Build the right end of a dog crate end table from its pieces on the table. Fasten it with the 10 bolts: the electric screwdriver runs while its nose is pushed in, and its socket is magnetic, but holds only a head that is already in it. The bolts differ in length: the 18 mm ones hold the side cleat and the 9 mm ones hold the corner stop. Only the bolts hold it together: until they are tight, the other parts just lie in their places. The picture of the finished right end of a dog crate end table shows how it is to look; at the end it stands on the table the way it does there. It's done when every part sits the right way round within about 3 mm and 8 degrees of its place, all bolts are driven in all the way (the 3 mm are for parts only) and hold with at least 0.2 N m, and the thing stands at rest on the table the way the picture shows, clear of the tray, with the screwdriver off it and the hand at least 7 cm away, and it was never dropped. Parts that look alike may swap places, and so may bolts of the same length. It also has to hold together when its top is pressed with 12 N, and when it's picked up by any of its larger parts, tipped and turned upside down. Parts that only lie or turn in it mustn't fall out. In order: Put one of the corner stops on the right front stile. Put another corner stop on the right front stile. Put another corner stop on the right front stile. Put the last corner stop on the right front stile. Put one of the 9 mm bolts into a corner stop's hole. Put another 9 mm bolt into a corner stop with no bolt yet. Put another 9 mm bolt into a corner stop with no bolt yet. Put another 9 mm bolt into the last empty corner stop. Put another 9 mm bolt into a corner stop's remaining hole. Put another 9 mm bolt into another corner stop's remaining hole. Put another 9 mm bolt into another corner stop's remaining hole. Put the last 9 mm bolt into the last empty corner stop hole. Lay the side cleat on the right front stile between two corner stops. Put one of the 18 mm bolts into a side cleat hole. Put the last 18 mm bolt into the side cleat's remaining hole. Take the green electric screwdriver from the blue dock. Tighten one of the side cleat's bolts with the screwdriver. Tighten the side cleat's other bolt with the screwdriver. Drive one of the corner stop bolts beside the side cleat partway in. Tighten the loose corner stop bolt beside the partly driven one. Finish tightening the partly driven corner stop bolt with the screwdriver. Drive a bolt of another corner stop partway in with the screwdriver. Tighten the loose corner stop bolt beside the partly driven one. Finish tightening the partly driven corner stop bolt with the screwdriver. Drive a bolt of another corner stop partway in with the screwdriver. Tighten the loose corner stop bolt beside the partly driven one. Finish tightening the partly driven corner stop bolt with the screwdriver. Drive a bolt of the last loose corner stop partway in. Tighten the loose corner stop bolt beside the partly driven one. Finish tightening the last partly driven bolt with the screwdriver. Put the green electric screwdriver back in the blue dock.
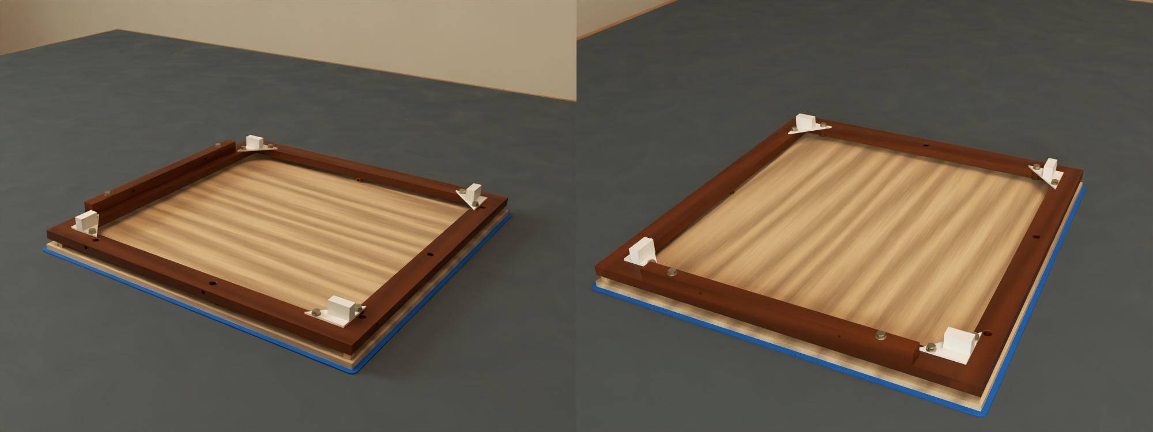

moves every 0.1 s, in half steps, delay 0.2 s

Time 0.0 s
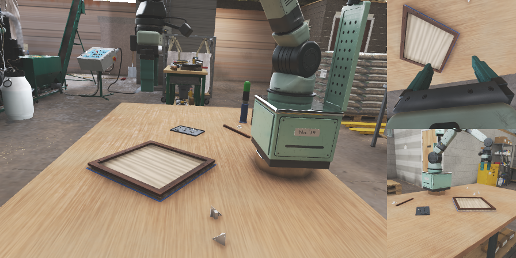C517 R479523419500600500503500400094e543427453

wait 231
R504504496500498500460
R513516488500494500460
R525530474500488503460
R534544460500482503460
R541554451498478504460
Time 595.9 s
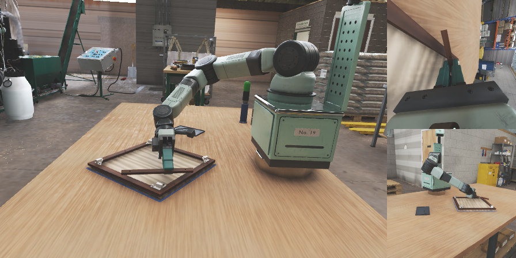C517 R491587429517547413510412454010e523519538

hold
hold
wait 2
R500500500500500500514
R500500500500500500512
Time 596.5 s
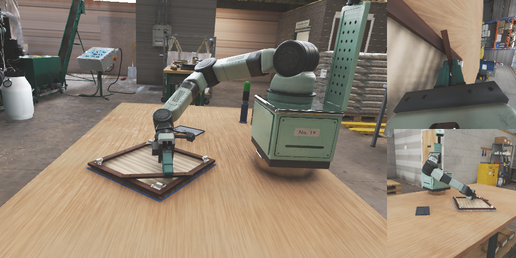C517 R491589429517547413510412454010e523521538

hold
hold
hold
hold
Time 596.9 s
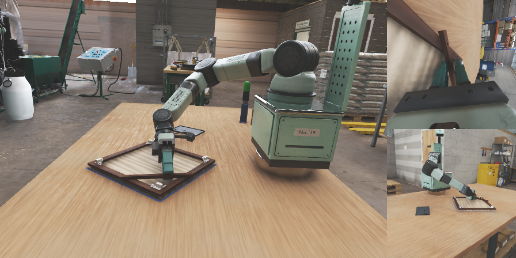C517 R491589429517547413510412454022e523521538

hold
R500496506
R498492513
R497492517
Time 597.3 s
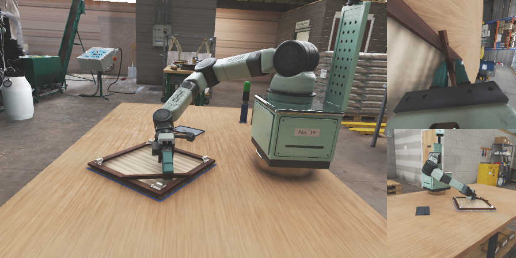C517 R491589429517547413510412454022e523521538

R496492520e511498512
R495490518
R494490517
R495494513
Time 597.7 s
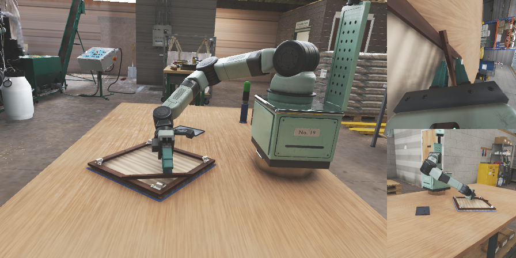C517 R491587433517547413510412454022e525520540

hold
R500500500
hold
hold
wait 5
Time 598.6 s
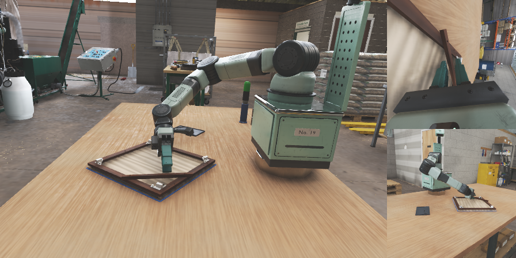C517 R490586435517547413510412454022e525519541

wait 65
R500500500500500500505
R501490499503500500500
R502476496507500502500
R502478490517500503500
R505490485528500504500
R506500483534500507500
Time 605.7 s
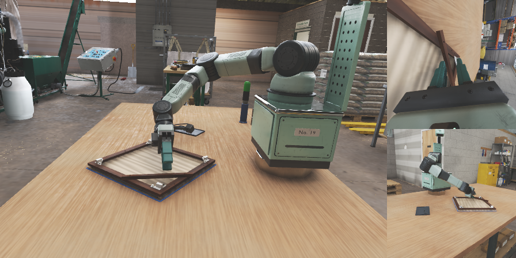C517 R490583434516550415510414451027e524515541

R505500485537500507500
R502502490537500507500
R500502494537500507500
R501502499537500507500
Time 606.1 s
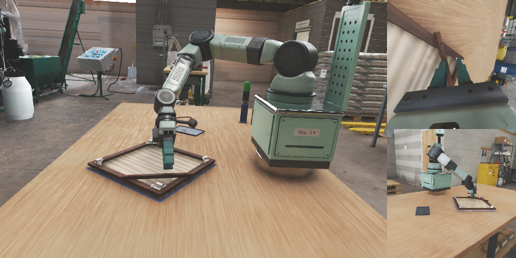C517 R491583431514571431514430430027e515493530

R503502500537500507500
R501502501537500507500
R501502501537500507500
R499502501537500507500
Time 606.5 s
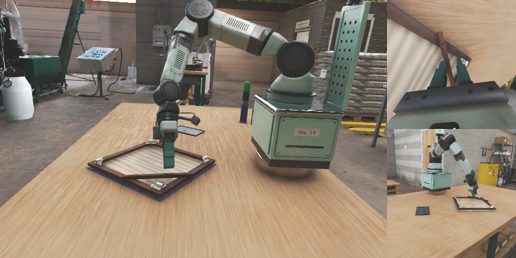C517 R492584431509588453517452414027e509471508

R500500500538500506500
R500498500537500507500
R500498500537500507500e528468381
R499498501531500507500
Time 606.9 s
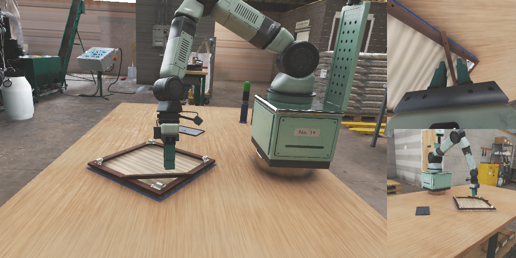C517 R492584431505597478519478404027e511456481

R499498501525500507500
R500498503515500502500
hold
R500500500501500501500
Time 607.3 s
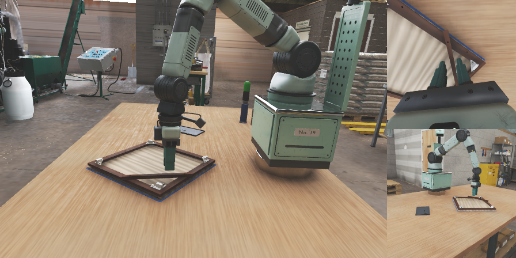C517 R491583431500600499519499402027e516451460

hold
hold
hold
hold
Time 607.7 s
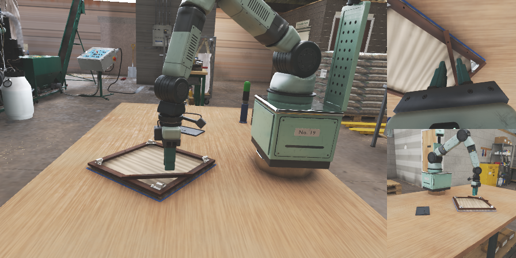C517 R491583431500600500519500402027e517451457

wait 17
R500510500
R499524499500498500500
R500532497
R501530499
R500520500
hold
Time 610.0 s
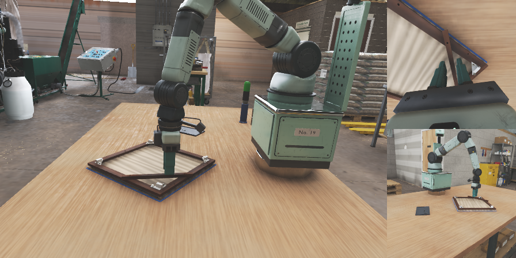C517 R491587431500600500520500402027e516454455

R500502500
R500500500500500500474
hold
hold
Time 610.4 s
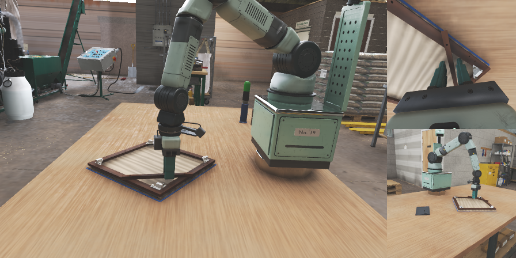C517 R491590431500600500520500402027e515456454

hold
hold
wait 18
R500496500
R500480500
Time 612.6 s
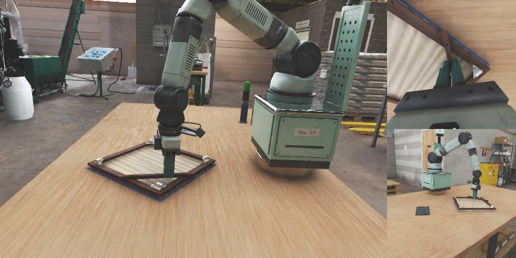C517 R491590431500600500520500402010e515456454

R500462503
R503456506500496500500
R508458509500492500500
R515468516500482500500
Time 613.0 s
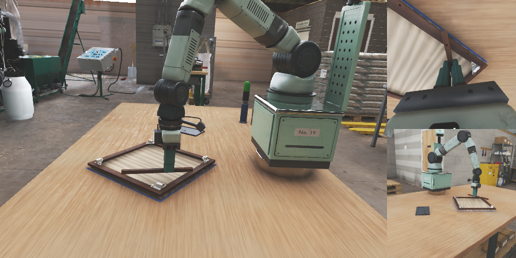C517 R491584431499600500520500402010e516453456

R520478525501474499500
R526488531501468499500
R529492534500464500500
R531494534499464499500
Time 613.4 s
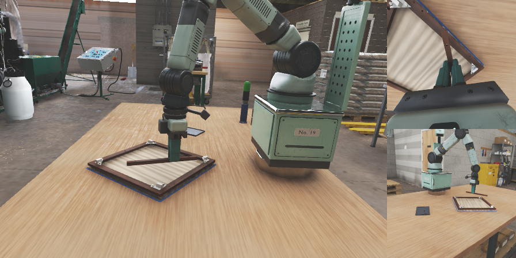C517 R495578436500600500535500406010e520446461

R530492535499464499500
R531494536500464500500
R531494536500464500500
R531496534501464499500
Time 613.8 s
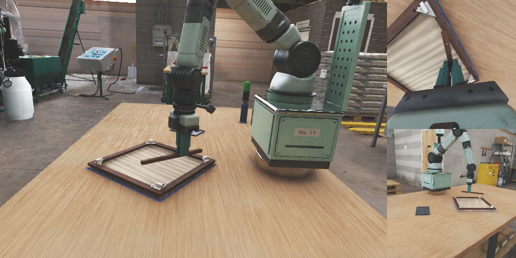C517 R502577443500600500560500420010e522443466

R530500532501466499500
R523514528500470500500
R516532520500478500500
R508542512
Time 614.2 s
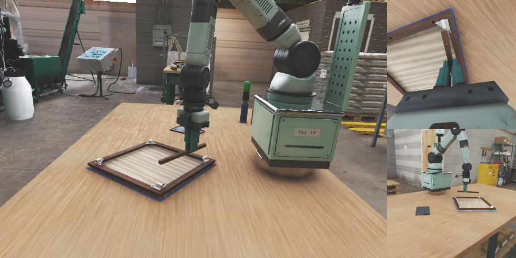C517 R508576451500600500578500438010e524440469

R501536504501496501500
R499522501
R500506500500500500500
R500500500
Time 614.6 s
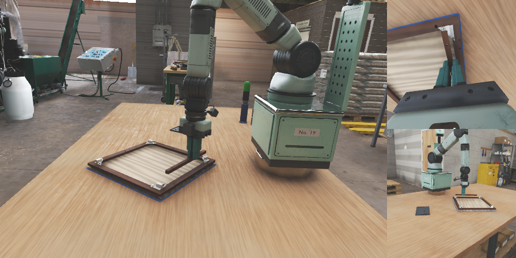C517 R510584453500600500583500445010e521445463

hold
hold
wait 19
R502500496
R506500480
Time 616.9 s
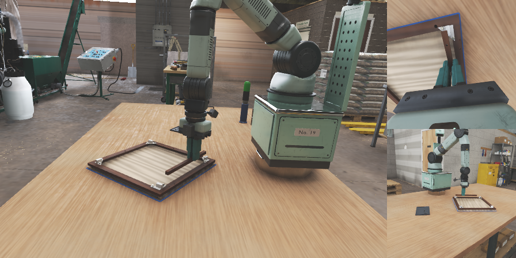C517 R510585453500600500583500445010e520445462

R511502468
R511504465
R511506468499498501500
R508510479
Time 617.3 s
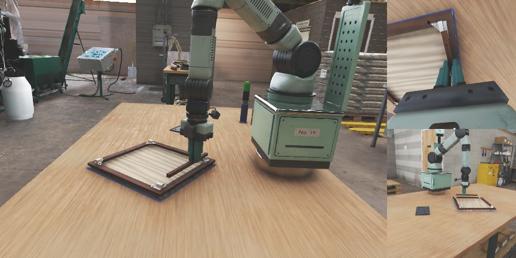C517 R511585448500600500583500445010e521445458

R503516492
R501518499
R501514499
hold
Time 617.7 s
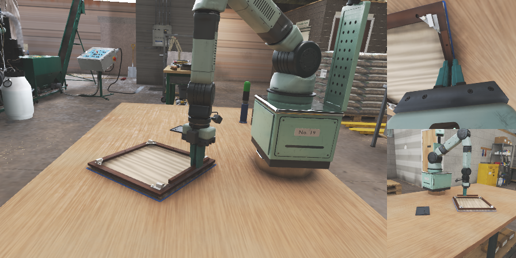C517 R513588445500600500584500445010e522447451

hold
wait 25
R499500501
R497502500
hold
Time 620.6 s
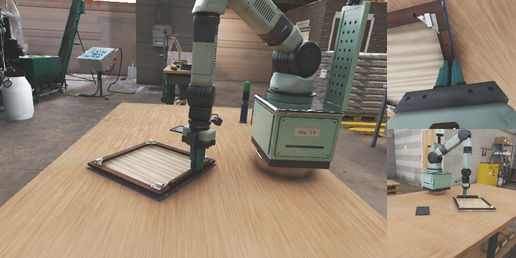C517 R513589445500600500584500445010e522449449

R500500500
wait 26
R500502500
R500504500
R500506500
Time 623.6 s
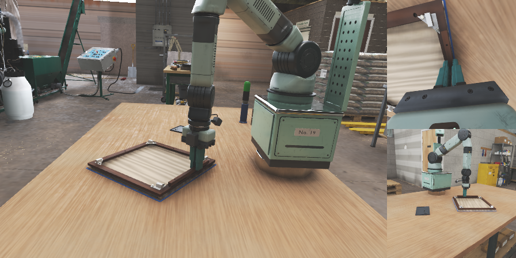C517 R512589445500600500584500445010e522449450

hold
R500504500
hold
hold
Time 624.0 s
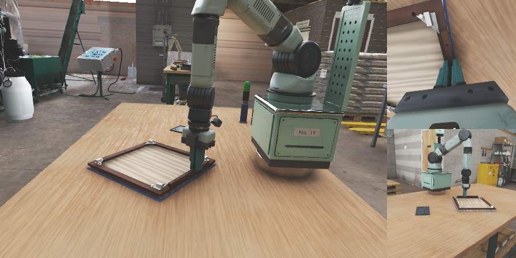C517 R512590445499600499584500445010e521450448

hold
hold
hold
hold
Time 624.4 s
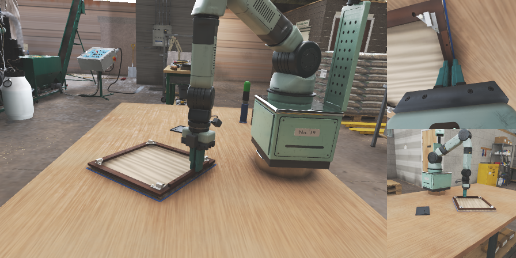C517 R512590445500600500584500445010e521450448

hold
hold
hold
hold
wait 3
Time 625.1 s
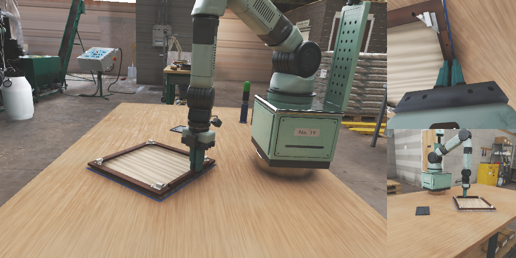C517 R512590445500600500584500445010e521450448

hold
hold
hold
hold
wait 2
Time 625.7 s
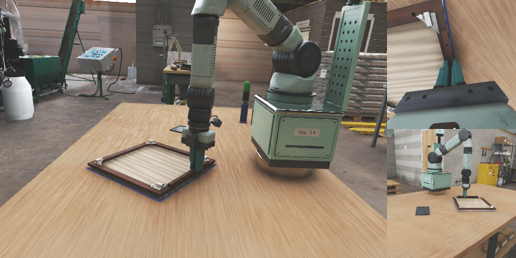C517 R512590445500600500584500445010e521450448

hold
hold
hold
hold
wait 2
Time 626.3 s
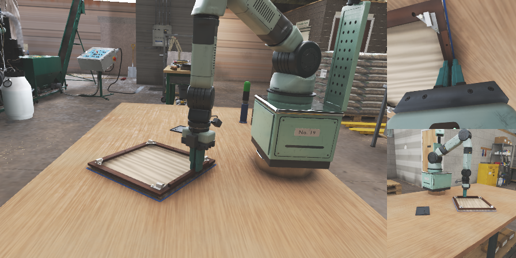C517 R512590445500600500584500445010e521450448

hold
hold
hold
hold
hold
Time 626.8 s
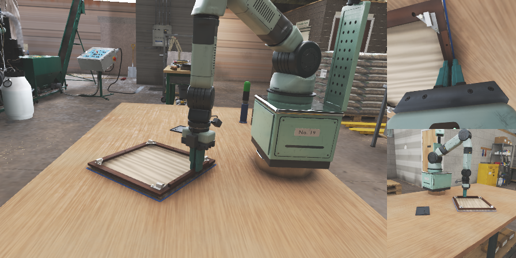C517 R512590445500600500584500445010e521450448

hold
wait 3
R500502500500500500514
R500502500500500500510
R501500501
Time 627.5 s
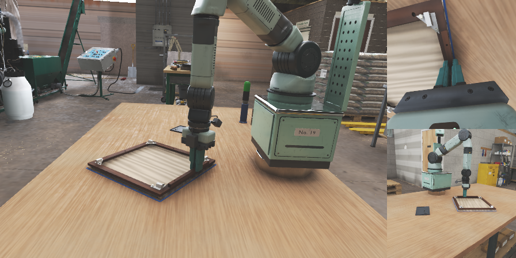C517 R512590445500600500584500445010e521450448

hold
R499490501
R497474500
R499464499
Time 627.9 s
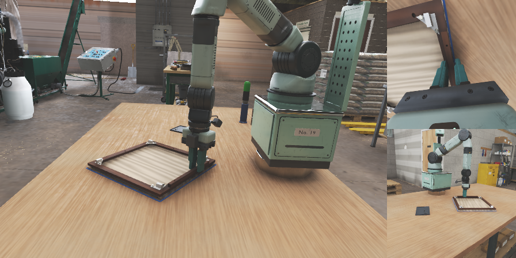C517 R513590445500600500584500445020e521450448

R500462500
R501470501
hold
R501498499
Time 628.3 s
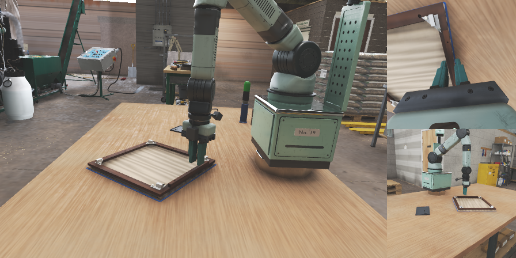C517 R512583445499600500584500445020e523444455

hold
hold
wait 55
R499496501500500500493
R493488504497504500500
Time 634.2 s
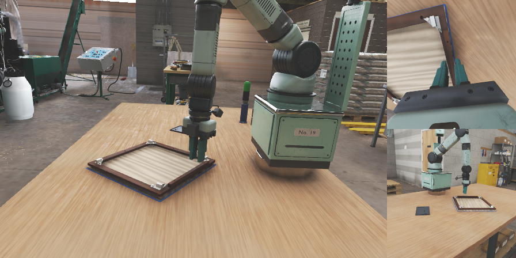C517 R512582445500600500584500445020e524443457

R488480508493512501500
R481482515487520501500
R475488523483526502500
R469490526481528506500
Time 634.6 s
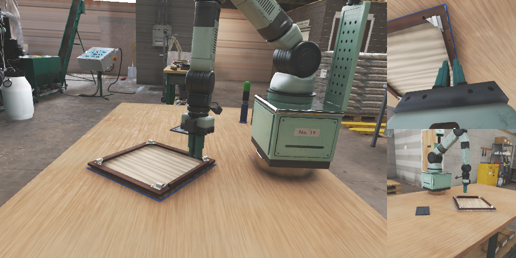C517 R511579446499600496580499440013e524441462

R468490527481530506500
R466494531481530506500
R466496537483530511500
R465498541484532512500
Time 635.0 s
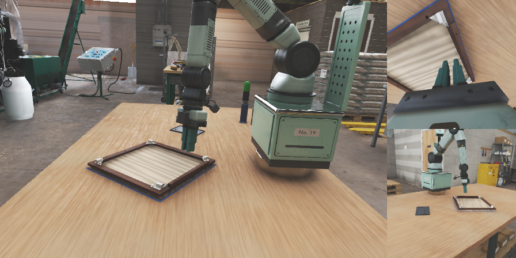C517 R504576452493598483565492425013e523440475

R460498545487532512500e497506541
R461500550487532512500
R463498554488532514500
R465498560490530515500e498506521
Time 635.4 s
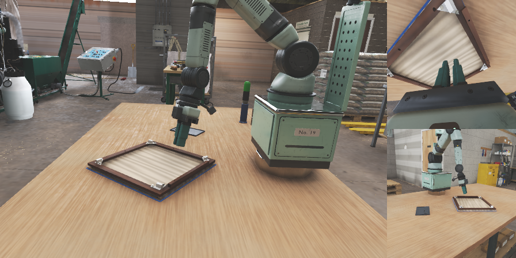C517 R496576461479595476547488413013e522440484

R467500567492530518500
R468500574494532517500
R470498577497532517500
R473496583498532518500
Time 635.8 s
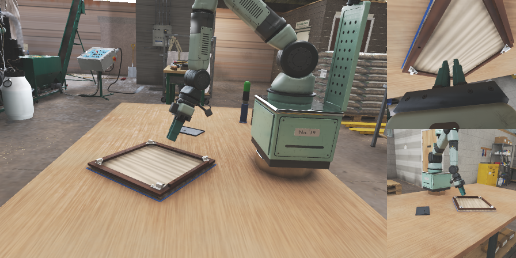C517 R488576474463589476527485405013e521442490

R477496581498532518500
R483496584501532518500
R488496590502532517500
R494496593505532517500
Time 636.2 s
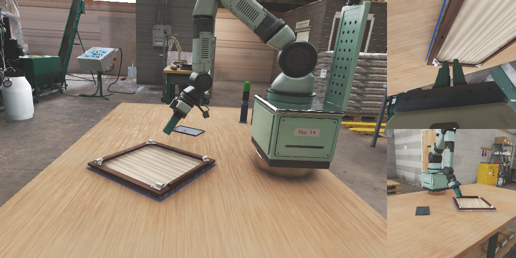C517 R482575492446583485505485401013e521444497

R499496596507532516500
R505500599508532517500
R509504604509532516500
R519506603511530515500
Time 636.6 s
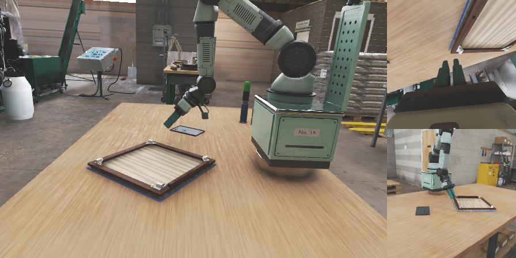C517 R481574513435576503483488402013e520448504

R526504604511532515500
R530504600512532513500
R538506599515532513500
R540506596517530512500
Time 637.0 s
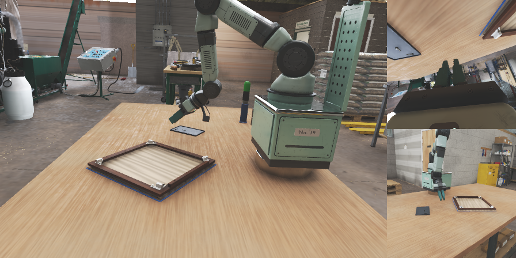C517 R486575536430567524461493408013e519454512

R542510595517528509500
R540518583514526506500
R532526563511520506500
R519536535507512504500
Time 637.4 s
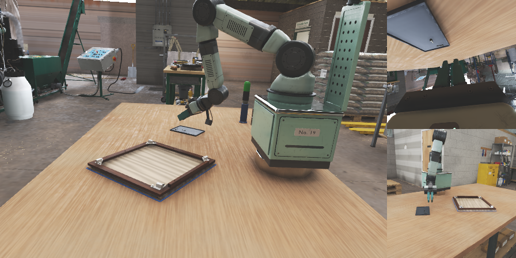C517 R495577557433557547442499418013e518463520

R509540513
R503524503
hold
hold
